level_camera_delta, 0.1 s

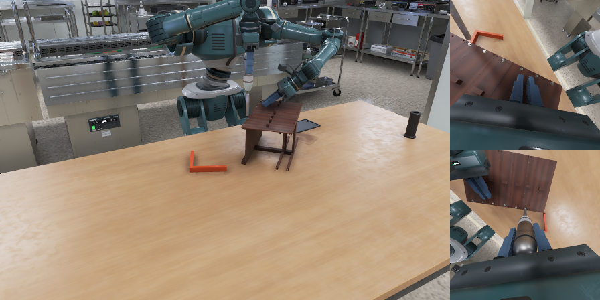R 81 282 1174, 1 100 0, 7 0 -100, 34. L 162 451 1305, -77 63 3, 5 0 100, 9. Base. Camera 621, 0 45 89, 100 0 0

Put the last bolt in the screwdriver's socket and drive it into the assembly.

R498496500500500500466 L500505501500500499501 B500500500
